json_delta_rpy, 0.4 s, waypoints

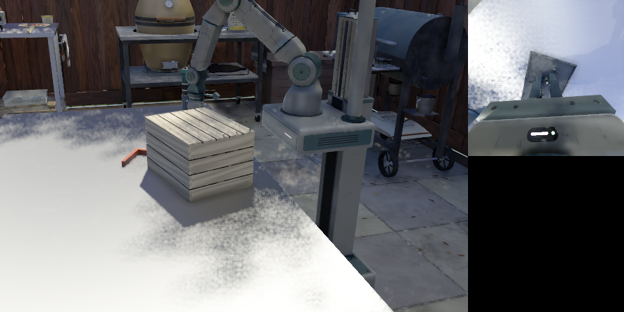R 399 -306 23, 1 0 -100, 47 88 1, 13. Base. Camera 855 1555 662, -30 -88 -37, -95 31 2

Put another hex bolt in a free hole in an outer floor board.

{"arm": {"position": {"x": -0.4, "y": 1.1, "z": -7.5}, "rotation": {"roll": 0.0, "pitch": 0.1, "yaw": 0.2}}}
